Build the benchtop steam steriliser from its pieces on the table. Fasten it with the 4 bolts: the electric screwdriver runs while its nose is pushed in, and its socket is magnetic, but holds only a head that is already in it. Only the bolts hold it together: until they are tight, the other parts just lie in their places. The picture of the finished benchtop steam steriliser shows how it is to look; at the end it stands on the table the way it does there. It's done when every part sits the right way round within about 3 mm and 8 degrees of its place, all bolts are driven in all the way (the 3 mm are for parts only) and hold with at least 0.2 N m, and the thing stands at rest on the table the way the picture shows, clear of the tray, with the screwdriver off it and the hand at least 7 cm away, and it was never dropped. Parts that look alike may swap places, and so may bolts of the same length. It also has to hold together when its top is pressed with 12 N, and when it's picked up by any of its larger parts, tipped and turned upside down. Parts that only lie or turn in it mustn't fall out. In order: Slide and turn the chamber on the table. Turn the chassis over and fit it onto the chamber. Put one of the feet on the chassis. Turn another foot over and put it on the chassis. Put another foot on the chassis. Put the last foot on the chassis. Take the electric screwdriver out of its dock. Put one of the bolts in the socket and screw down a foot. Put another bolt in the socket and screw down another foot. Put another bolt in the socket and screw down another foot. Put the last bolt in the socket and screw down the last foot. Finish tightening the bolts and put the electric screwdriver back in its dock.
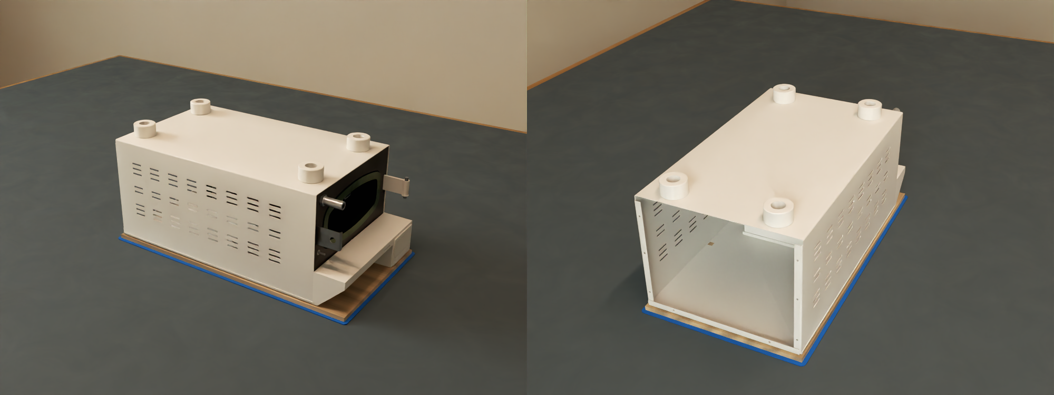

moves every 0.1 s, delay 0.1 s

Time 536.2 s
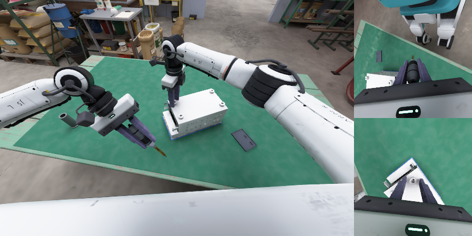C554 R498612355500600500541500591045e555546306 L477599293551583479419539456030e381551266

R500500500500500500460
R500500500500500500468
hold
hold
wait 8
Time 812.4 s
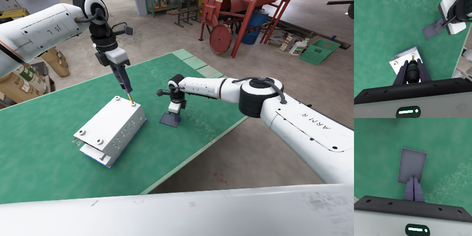C554 R502646352501600500530500595002e554553305 L447588353501600501577500436030e405530291

L501501502
L500501503
L499501502
L498501501
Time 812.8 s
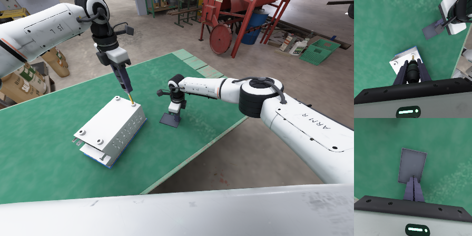C554 R502646352501600500530500595002e554553305 L447588354501600499577499436030e405530291

L498501499
hold
L500501499
L501501500
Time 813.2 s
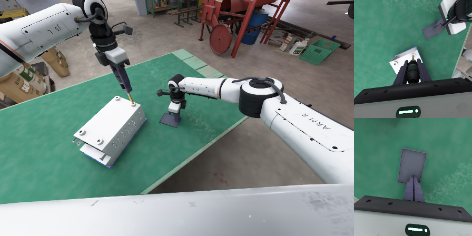C554 R502646352501600500530500595002e554553305 L446588353502600501577499436030e404530290

L501500500
hold
hold
hold
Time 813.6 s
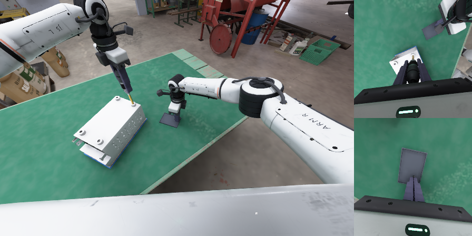C554 R502646352501600500530500595002e554553305 L447588353501600500577499436030e405530291

hold
Le501508501
hold
hold
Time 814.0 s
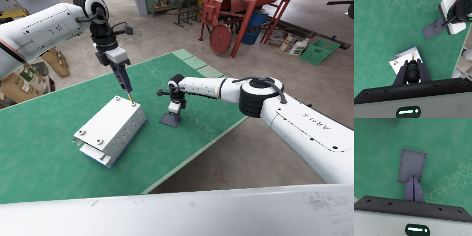C554 R502645352501600500530500595002e554552305 L446587353501600500577499436030e405531291

hold
L500501500
L500502500
L500503501
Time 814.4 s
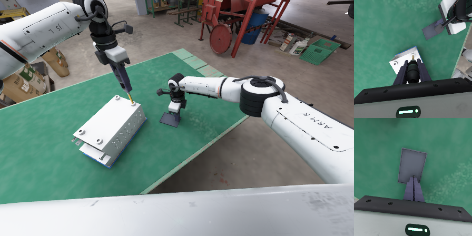C554 R502645352501600500530500595002e554552305 L446587353501600500577499436030e405531291

L500504501
hold
hold
hold
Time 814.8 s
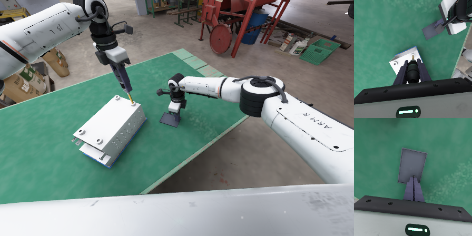C554 R502645352501600500530500595002e554552305 L446587354501600500577499436030e405531291

hold
L500504500
hold
hold
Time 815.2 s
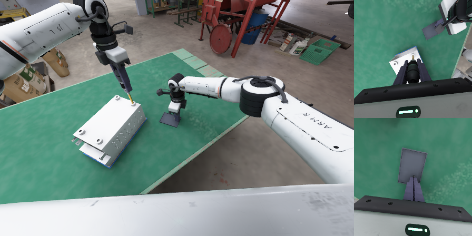C554 R502645352501600500530500595002e554552305 L446587353501600500577499436030e405531291

hold
L500504501
hold
hold
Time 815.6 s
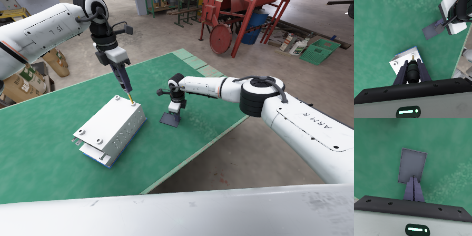C554 R502645352501600500530500595002e554552305 L446587354501600500577499436030e405531291

L500505500
hold
hold
hold
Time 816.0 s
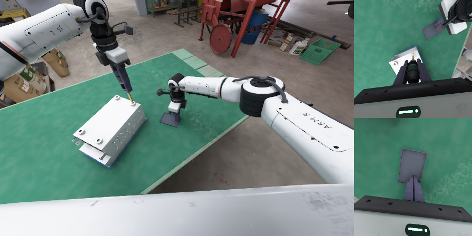C554 R502645352501600500530500595002e554552305 L446588353501600500577500436030e405532291

hold
hold
L500505501
hold
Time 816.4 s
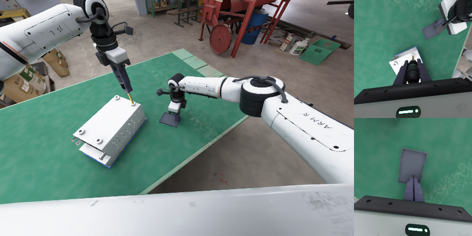C554 R502645352501600500530500595002e554552305 L446588354501600500577499436030e405532291

hold
hold
L500504500
hold
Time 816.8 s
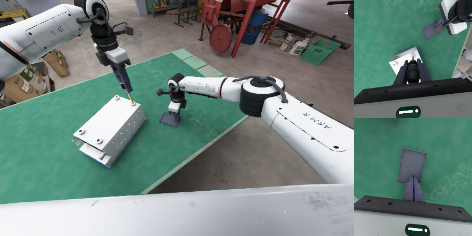C554 R502645352501600500530500595002e554552305 L447588354501600500577499436030e405532291

hold
hold
hold
hold
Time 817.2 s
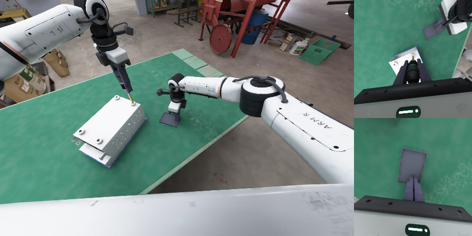C554 R502645352501600500530500595002e554552305 L447588354501600500577499436030e405532291

L500505500
L500506501
hold
hold
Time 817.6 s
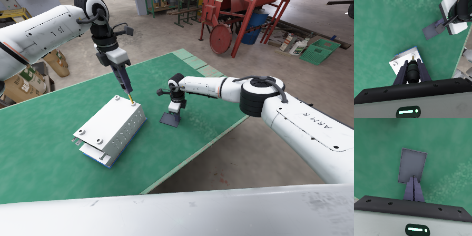C554 R502645352501600500530500595002e554552305 L447588354501600500577499436030e405532291

L500505500
hold
hold
L500505501
